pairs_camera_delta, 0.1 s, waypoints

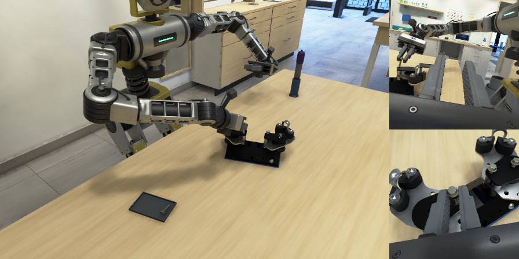R 160 -12 1027, 62 16 77, 75 19 -64, 13. L 237 -267 1293, -62 15 -77, -77 -29 56, 24. Base. Camera 638, 0 -86 -51

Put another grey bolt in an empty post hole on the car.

R: position x=+0 y=+1 z=+1 rotation rx=+0.7 ry=+0.3 rz=+0.5 grip=-13 | L: position x=+0 y=+0 z=+0 rotation rx=+0.3 ry=+0.1 rz=-0.1 | base forward=+0 left=+0 turn_left=+0.0
